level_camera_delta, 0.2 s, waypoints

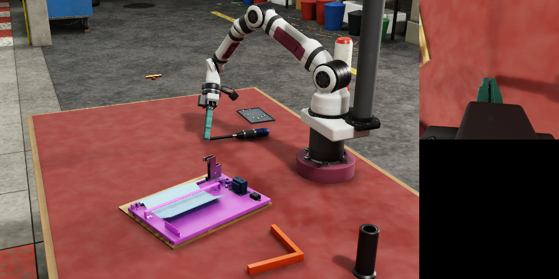R -20 670 1641, -13 85 -51, -20 48 85, 2. Camera 1456, -1 38 92, 100 2 0

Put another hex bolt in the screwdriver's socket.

R500501501485500497498
